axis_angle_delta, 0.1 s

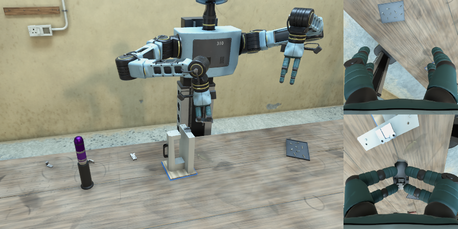R 472 -149 211, 4 13 -99, -96 27 0, 10, tips 19 -12 110, 19 14 110, -19 13 109, -19 -12 109. L 447 208 363, 0 0 -100, 77 -64 0, 112, tips 19 66 131, 19 -66 131, -19 -66 131, -19 66 131. Base. Camera 1327 -470 709, -87 19 -46, 22 98 0

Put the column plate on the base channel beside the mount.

right position: 0.5 -4.4 0.5; rotation: 0.00 0.01 1.00 7.0; gripper: 0.0; thumb: 0.0 0.5 -0.3; index: 0.0 -0.9 -0.6; middle: 0.0 -0.8 -0.5; ring: 0.0 0.9 -0.7
left position: 0.0 0.0 0.0; rotation: 0.89 0.42 -0.21 0.1
